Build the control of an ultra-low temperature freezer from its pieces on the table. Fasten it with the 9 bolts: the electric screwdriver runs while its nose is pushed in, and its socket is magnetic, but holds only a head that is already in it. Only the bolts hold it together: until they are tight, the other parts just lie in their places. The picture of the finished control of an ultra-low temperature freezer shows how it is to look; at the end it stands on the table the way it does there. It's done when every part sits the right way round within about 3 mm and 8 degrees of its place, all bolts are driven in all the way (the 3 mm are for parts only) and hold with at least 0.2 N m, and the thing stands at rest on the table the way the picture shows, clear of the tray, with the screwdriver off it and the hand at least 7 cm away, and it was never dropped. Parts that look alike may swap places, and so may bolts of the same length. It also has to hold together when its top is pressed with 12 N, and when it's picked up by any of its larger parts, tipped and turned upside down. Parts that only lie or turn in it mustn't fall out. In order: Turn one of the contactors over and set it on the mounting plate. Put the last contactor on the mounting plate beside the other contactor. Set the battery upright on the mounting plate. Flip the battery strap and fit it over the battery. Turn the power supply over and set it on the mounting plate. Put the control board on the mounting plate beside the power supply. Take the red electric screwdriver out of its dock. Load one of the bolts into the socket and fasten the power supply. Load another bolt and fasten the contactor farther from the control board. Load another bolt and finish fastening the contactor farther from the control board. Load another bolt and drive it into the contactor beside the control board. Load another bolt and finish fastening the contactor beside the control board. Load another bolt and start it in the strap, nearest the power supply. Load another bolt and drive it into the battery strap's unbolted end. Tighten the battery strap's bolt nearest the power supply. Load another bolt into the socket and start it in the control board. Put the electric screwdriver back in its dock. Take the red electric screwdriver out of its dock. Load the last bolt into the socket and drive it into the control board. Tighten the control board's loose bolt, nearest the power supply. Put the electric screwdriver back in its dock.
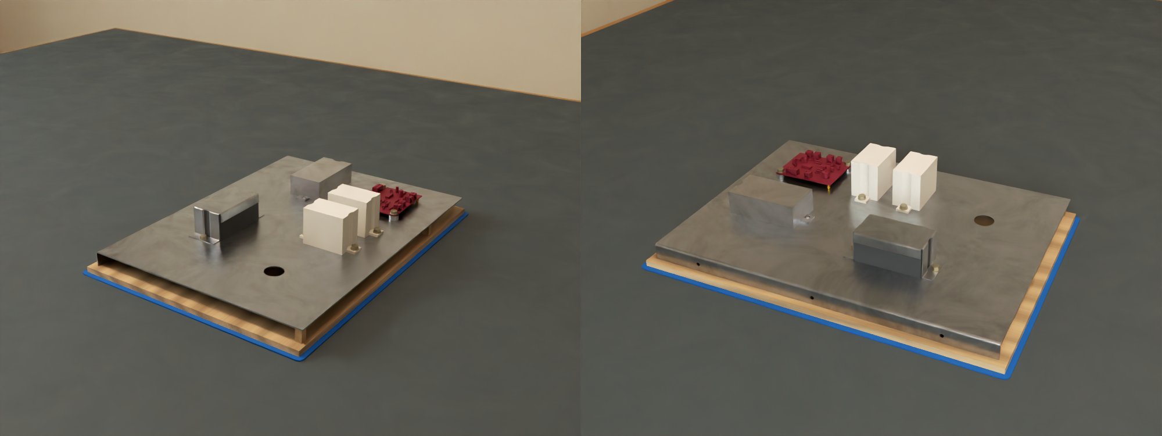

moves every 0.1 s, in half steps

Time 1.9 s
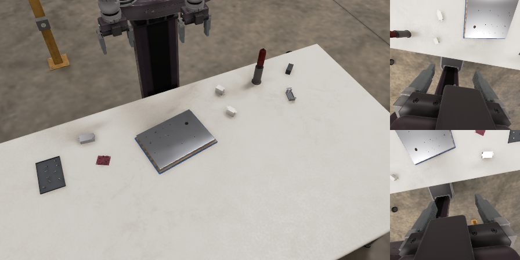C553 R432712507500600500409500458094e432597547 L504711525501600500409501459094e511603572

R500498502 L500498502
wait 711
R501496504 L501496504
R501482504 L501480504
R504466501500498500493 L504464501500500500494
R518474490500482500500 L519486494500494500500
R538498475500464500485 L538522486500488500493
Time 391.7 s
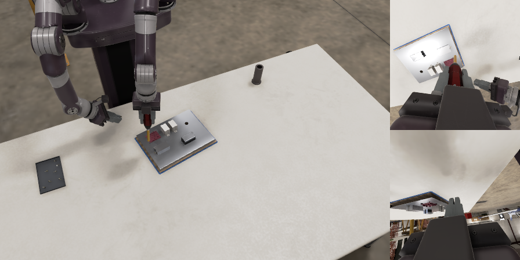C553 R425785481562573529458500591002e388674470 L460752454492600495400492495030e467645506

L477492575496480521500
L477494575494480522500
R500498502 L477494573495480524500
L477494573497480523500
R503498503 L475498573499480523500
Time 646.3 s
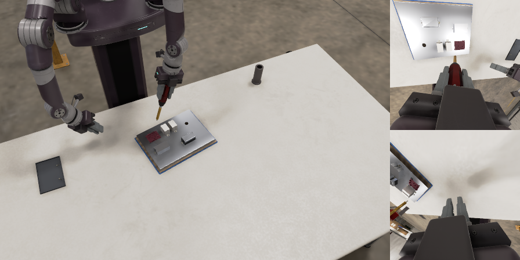C553 R406784464545587522412547492013e381667471 L477749479477596487410474466030e483630516

R451502462454422498500 L584500472506504482500
R451502462457420499503 L586500471506504480500
R453502461459418501500 L584500472506504480500
R453502461463416500494 L582502472506504480500
R450504460466416501500 L580504472506504482500
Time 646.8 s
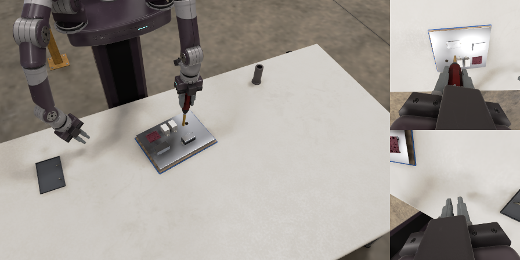C553 R393785453531593517449532420010e377667472 L499750471493600495405492468030e490635513

R450504460466416503500 L566510475505504485500
R452502459468414503500 L543528482504502489500
R452500459472414504500 L520540489
R451500462475414506500 L505540495500500498500
R451500462477414507500 L500530500
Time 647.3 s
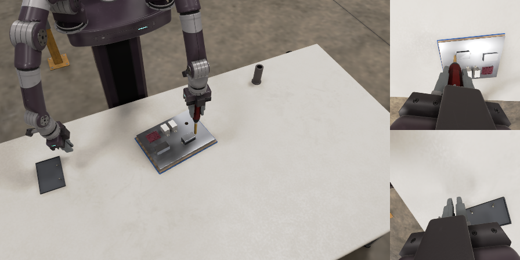C553 R379786442517598512523507403010e374670471 L507759466499600497405498470030e494645508

R453502461479414507503 L498514502
R457506464483420508503
R465516473487436507496
R475528481491454506500
R488536492
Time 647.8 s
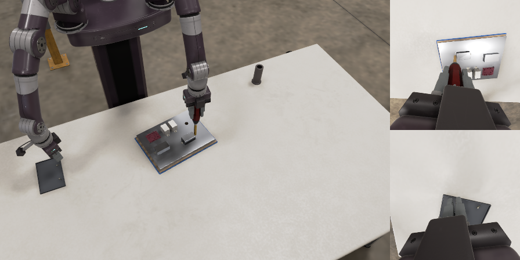C553 R370791435507599508573500432008e372675470 L507760466499600497405498470030e494646507

R498532500497494503500
R502516502
hold
hold
hold
R500498502
